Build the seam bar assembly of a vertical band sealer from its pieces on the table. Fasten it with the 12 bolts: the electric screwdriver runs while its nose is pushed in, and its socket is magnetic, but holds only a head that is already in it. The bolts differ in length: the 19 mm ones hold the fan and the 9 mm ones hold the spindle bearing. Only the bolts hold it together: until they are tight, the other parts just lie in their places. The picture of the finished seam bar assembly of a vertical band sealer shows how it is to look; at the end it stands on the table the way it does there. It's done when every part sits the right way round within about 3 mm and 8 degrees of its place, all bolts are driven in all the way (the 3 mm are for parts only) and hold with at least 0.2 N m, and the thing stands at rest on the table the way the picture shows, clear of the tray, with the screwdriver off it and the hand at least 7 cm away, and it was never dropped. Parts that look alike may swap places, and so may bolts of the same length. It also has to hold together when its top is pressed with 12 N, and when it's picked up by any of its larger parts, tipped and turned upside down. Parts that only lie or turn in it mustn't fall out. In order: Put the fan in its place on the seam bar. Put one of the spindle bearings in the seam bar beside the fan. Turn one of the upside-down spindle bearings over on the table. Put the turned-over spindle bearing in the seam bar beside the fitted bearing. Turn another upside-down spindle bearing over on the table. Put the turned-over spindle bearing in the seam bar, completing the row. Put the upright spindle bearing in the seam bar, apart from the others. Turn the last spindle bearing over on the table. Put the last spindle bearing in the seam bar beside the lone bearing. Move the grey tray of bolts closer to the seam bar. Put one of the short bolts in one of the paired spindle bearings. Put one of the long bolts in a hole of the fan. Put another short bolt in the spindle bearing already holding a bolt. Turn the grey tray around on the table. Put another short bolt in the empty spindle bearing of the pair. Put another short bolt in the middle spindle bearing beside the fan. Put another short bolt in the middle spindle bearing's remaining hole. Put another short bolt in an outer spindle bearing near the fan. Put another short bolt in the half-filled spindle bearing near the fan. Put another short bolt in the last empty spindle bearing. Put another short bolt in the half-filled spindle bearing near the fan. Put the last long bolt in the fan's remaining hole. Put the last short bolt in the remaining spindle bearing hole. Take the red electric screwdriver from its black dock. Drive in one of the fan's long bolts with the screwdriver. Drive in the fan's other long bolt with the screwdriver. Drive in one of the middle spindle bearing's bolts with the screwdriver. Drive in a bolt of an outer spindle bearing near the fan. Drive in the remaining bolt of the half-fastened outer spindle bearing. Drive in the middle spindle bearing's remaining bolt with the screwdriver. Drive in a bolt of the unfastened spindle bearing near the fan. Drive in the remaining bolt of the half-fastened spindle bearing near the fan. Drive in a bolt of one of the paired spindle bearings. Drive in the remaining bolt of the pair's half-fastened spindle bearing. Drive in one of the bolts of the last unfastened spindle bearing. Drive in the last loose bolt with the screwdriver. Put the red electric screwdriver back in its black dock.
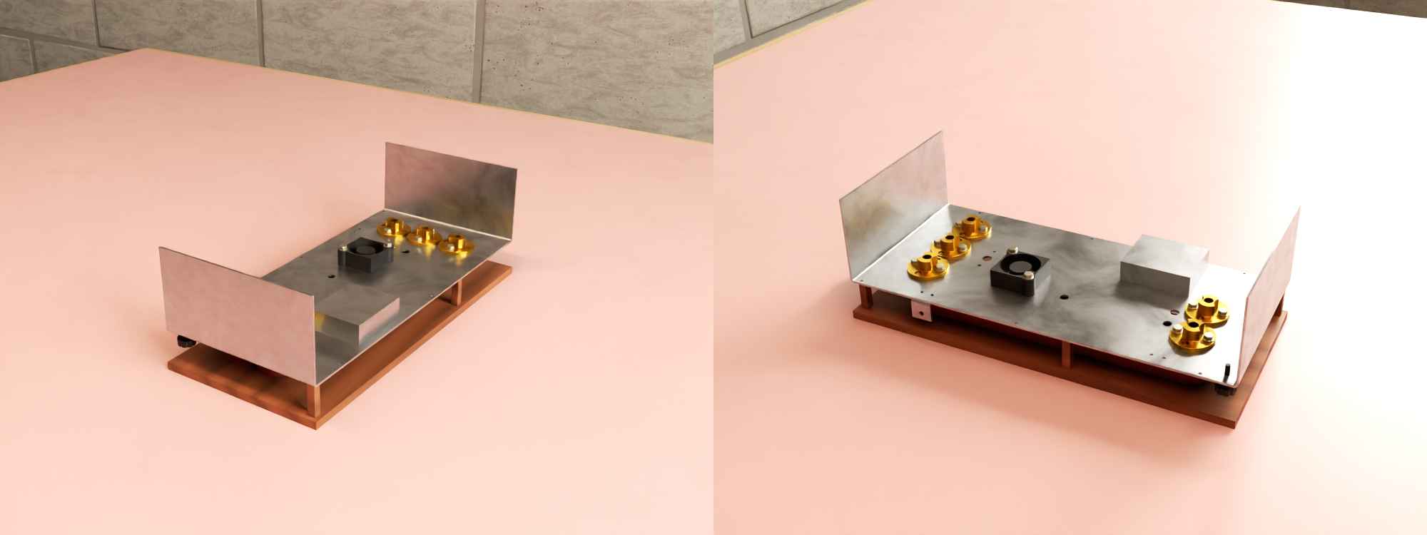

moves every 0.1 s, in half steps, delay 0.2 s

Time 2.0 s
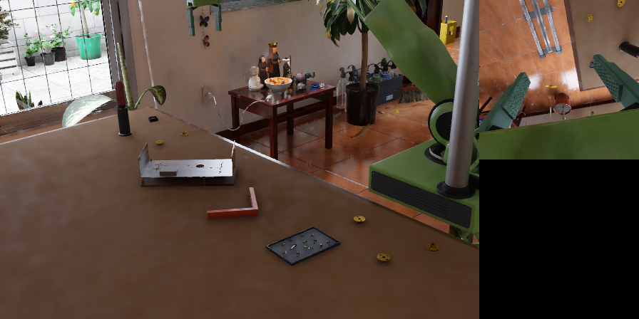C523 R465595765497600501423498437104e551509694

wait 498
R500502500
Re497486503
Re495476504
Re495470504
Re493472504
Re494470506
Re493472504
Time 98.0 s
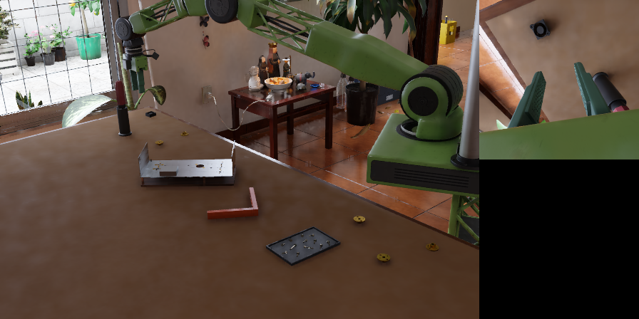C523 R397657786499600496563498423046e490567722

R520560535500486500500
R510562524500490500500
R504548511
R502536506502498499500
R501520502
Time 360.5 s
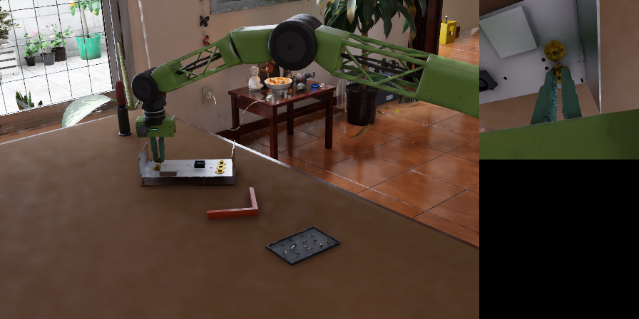C523 R431674653499600503400499503009e533578612

R500506500
R500506500
R500504500
hold
R500504500
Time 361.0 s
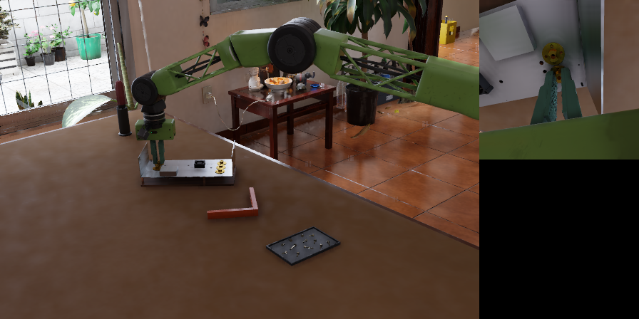C523 R431676653499600503400499503009e533579612

hold
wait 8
R500500500500500500514
R500500500500500500512
hold
hold
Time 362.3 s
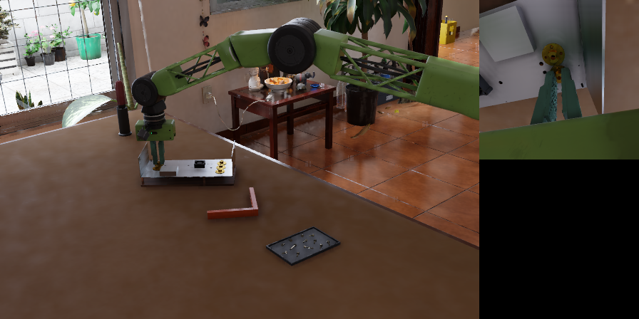C523 R431676652499600503400499503017e533579612

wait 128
R500498500
R500496500
R500492500
R500486500
R502472499
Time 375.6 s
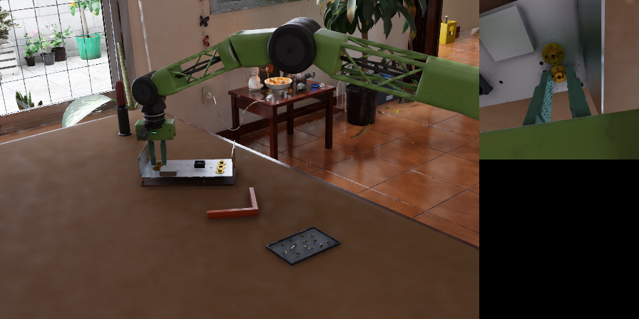C523 R431675652499600503400499503021e533578612

R504458499
R501442497
R497436499
R497436499
R499442503
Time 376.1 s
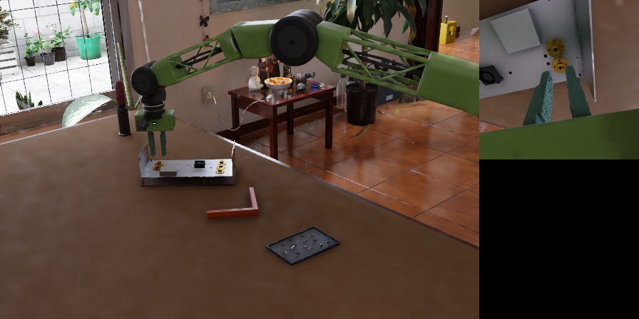C523 R431665652498600503400498503021e535572611

R499458503
R501478502
R500490500
hold
hold
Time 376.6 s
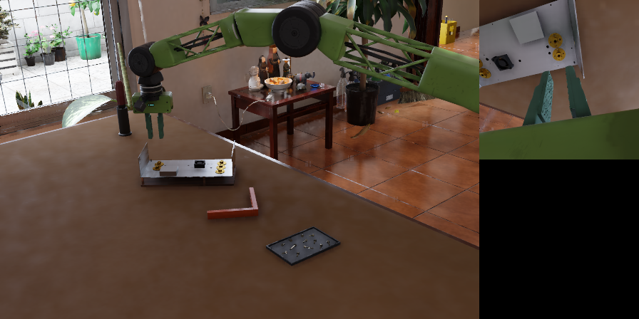C523 R431654652499600503400499503021e536568611

hold
hold
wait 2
B493503509
B481509525
B468516541
